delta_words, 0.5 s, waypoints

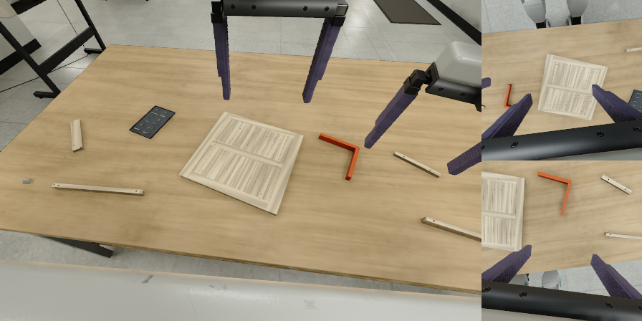R 305 281 215, -3 100 0, 92 2 -40, 128. L 45 213 295, 0 100 -1, -100 0 6, 128. Base. Head 4 55. Camera 528, 0 82 57, 100 0 0

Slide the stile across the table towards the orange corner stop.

R right 2 up 2 away 1 tipaway 1 tipright 1 L right 0 B500500500 E499500
